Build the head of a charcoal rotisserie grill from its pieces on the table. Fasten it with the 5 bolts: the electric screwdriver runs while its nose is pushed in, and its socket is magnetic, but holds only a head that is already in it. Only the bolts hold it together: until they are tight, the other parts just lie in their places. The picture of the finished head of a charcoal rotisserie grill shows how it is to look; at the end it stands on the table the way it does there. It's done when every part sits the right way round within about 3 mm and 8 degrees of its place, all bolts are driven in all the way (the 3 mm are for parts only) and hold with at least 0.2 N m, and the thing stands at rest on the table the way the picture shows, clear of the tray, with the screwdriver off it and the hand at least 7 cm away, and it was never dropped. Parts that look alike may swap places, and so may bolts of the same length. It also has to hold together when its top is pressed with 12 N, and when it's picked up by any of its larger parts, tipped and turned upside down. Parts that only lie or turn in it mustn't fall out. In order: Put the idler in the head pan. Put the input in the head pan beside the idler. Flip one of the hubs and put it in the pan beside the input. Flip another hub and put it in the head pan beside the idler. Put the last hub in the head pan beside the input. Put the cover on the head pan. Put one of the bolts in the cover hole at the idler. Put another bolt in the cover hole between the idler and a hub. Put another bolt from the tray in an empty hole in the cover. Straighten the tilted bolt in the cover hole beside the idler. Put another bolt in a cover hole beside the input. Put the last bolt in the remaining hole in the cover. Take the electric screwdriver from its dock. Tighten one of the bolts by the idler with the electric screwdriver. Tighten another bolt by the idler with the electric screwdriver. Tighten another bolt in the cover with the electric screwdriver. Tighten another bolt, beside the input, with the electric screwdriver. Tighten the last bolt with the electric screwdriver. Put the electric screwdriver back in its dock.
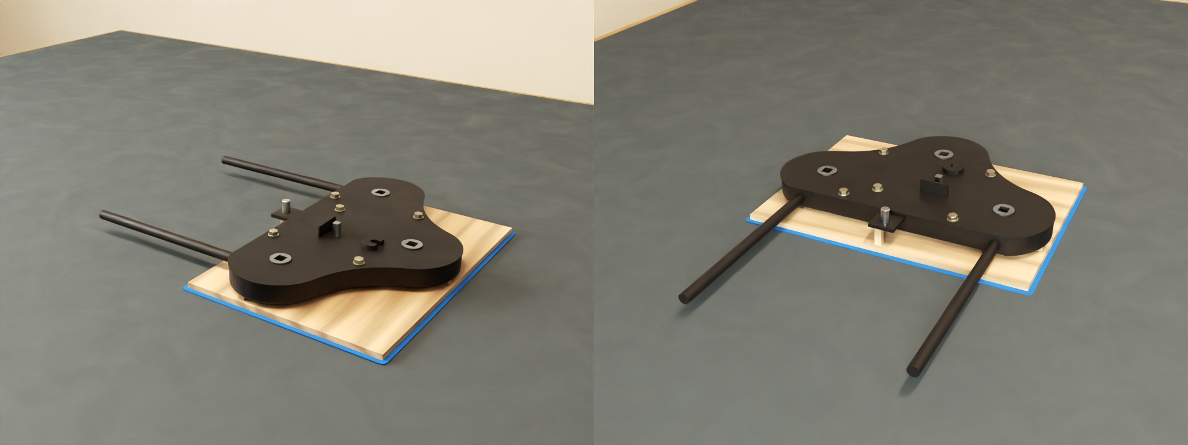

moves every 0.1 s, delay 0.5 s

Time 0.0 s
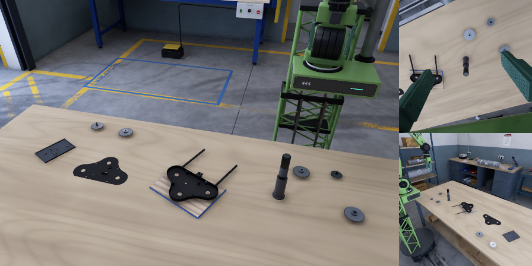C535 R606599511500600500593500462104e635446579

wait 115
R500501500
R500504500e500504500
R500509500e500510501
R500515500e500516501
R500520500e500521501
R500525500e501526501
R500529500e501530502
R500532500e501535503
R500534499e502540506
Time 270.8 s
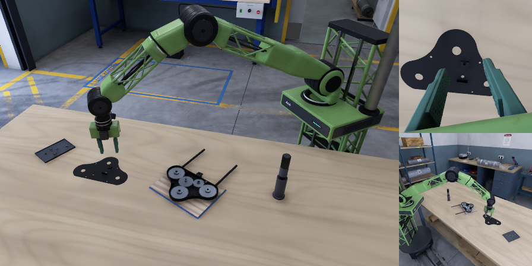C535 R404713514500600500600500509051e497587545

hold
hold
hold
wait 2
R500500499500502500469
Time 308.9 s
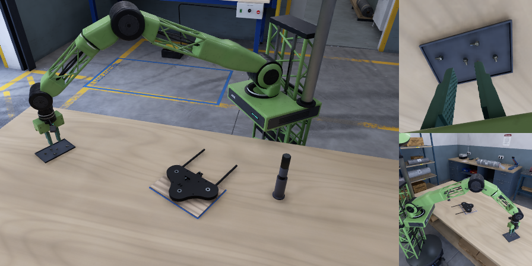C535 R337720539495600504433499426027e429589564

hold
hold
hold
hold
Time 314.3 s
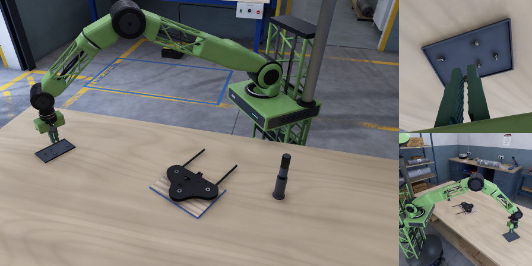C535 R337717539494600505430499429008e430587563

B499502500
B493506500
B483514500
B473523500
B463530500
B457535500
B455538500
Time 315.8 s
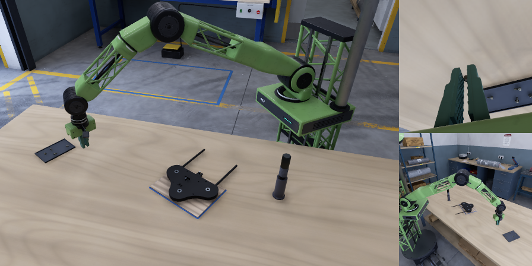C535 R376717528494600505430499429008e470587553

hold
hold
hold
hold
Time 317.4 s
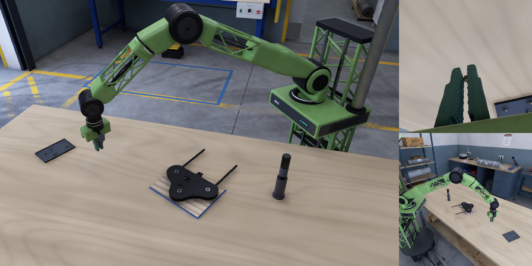C535 R391717524494600505430499429008e484586548

R549499481494500494500
R551498481493500492500
R551498480492500491500
R551498479491500490500
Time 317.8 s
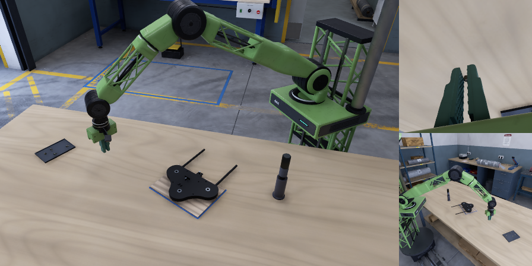C535 R403717519498600502430500429008e488580546

R551498479490500489500
R550499479489500489500
R550499479489501489500
R550498478489500488500
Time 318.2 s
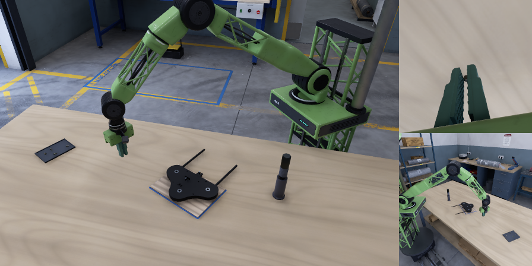C535 R422717511506600493430499429008e493573544

R550496478488500487500
R550496478487500487500
R551496478487500486500
R552496478486500486500
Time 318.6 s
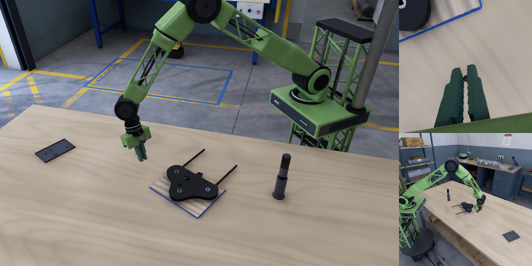C535 R447716501522595477429499430008e499565542

R552495479485500485500
R551494479485500485500
R547497479486500485500
R542499481486500485500
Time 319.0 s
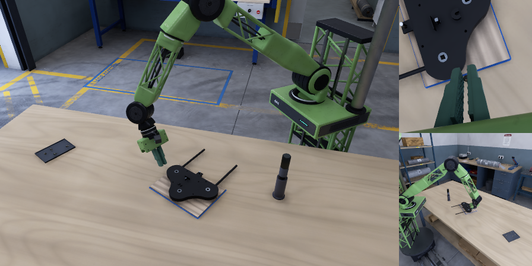C535 R466715492536585463429500430008e501564540

R532502486487500487500
R522505491490500490500
R512506495493500493500
R504506498496500496500
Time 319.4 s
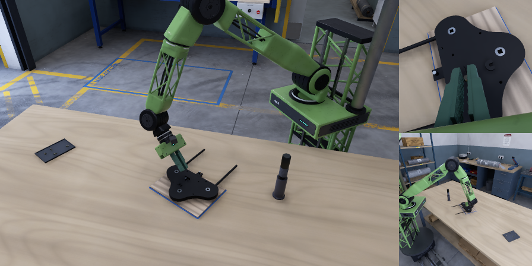C535 R491713482554564445429500430008e500567536

R500504500
hold
hold
hold
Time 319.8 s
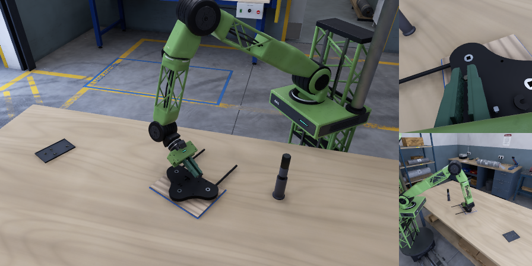C535 R502714477562547437429500430008e497574533

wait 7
R500501500
R500503500
R500505500
R500507500
R500508500
R500506500
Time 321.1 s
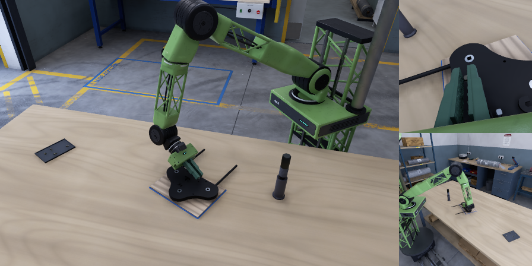C535 R502716477563545436429500430008e495577532

R500503500
R500502500
R500502500
hold
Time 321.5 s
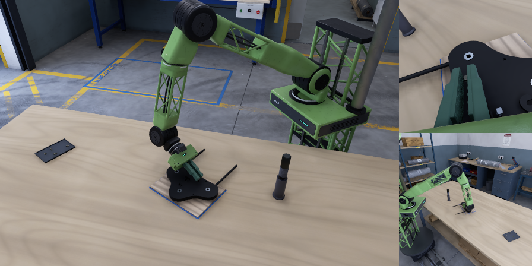C535 R502718477563545436429500430008e494580532

hold
hold
hold
hold
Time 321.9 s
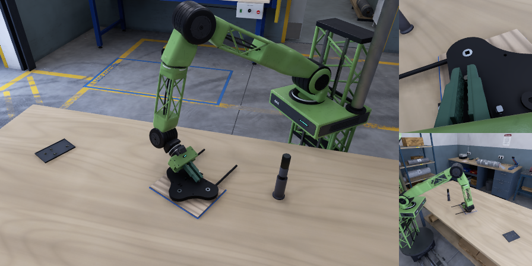C535 R502720477563545436429500430008e493581532

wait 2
R501501500
hold
R501501500500500500515
R501501500500500500505
hold
R500499500
R500496499500500501515
R499494500504500504500
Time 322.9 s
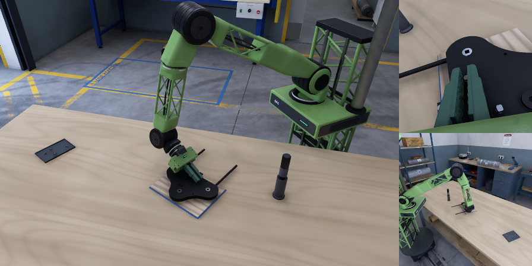C535 R502720477563545436429500430009e493581532

R499493501509500508500
R498494502514500514500
R497497502518500519500
R497496503521500521500
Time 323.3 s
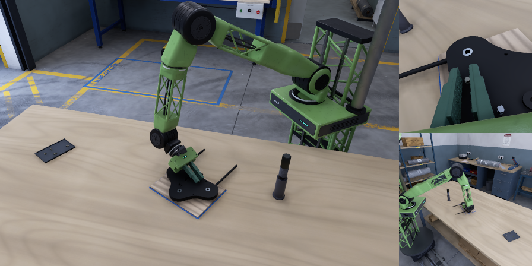C535 R502720477563545436429500430013e493581531

R496496504523500522500
R496495504521500521500
R496494503519500519500
R496494504517500517500
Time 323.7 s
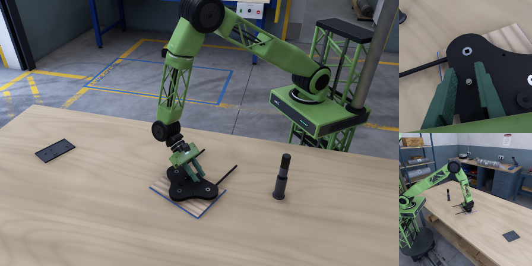C535 R501718478554563445428500430027e500571531

R497494503514499515500
R498493502512500512500
R498493501511500510500
R498494501510500510500
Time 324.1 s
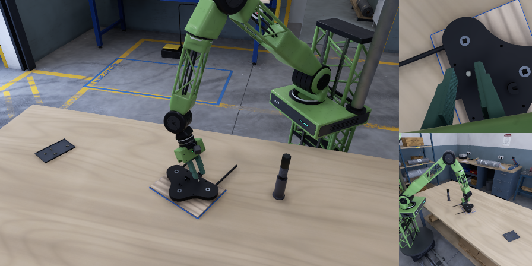C535 R500715479530590469428500430027e518554524

R498494502508500508500
R499493501506500506500
R499496501504500504500
hold
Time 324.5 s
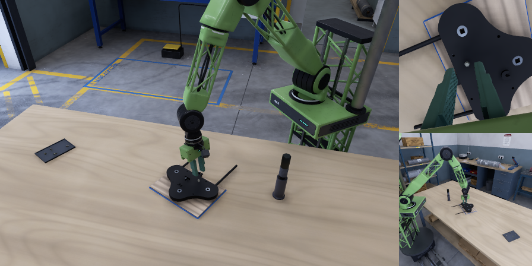C535 R498712480511599488428500430027e530546519

hold
hold
hold
hold
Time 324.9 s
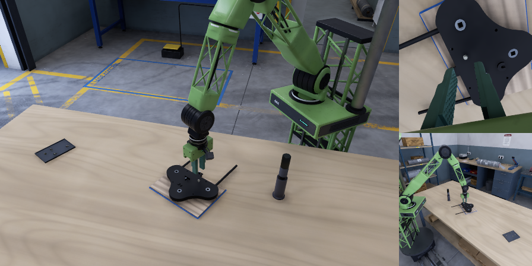C535 R498709481501600499428499430027e536543515

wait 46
B501499500
B507494500
B517485500
B529476500
B538469500
B543464500
B544463500
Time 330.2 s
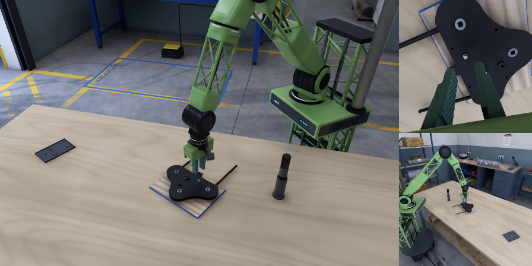C535 R497709481500600499429500430027e536543515

B542465500
B537470500
B529476500
B518484500
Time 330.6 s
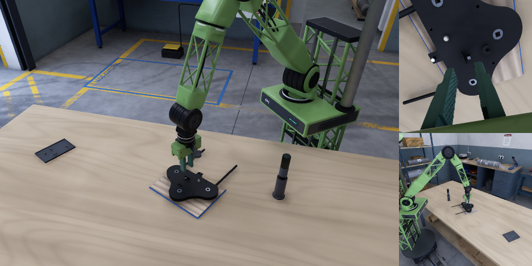C535 R483709485500600500429500430027e523543519

B507494500
hold
hold
hold
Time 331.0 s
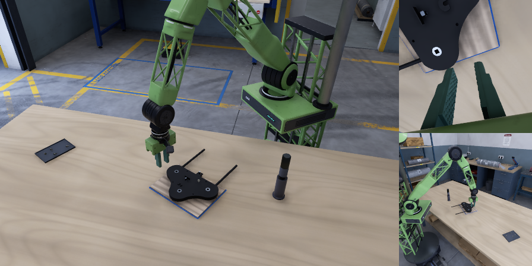C535 R460709491500600499429500430027e499543525

hold
hold
hold
hold
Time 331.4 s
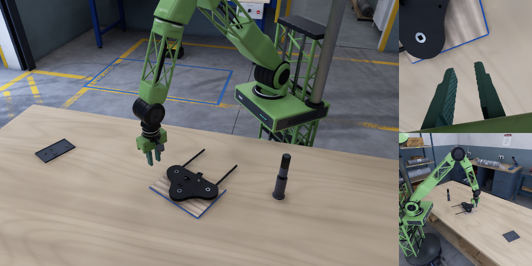C535 R454709493500600499429500430027e493543527

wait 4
R498500501
R493501502
R485501504500499500500
R475501507
R466502510500498500500
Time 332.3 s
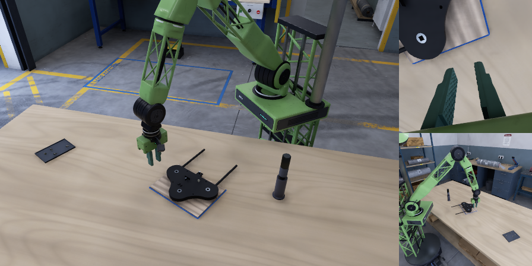C535 R454709493500600499429500430027e494543527

R459503512500497501500
R455504513
R451504514501498501500
R450504515501497500500
